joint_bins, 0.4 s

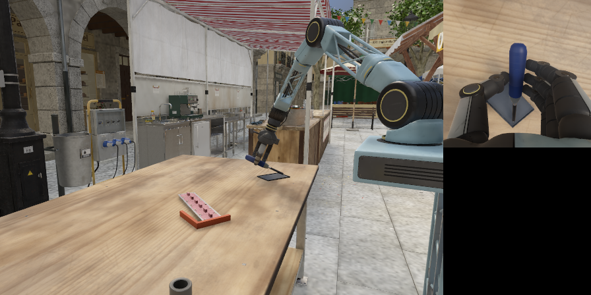R joints 41 51 3 90 32 30 8, 733 -440 844, 35 10 -93, 28 -96 1, 25, tips 0 -26 175, 30 22 178, 0 22 178, -30 22 178. Torso joints 516. Base. Camera 82 1012 1177, 51 -84 -16, -86 -52 0

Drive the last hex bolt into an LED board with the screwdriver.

128 127 128 129 128 128 128 17 128 128 128 128 128 128 128 128 128 128 128 128 128 128 128 128
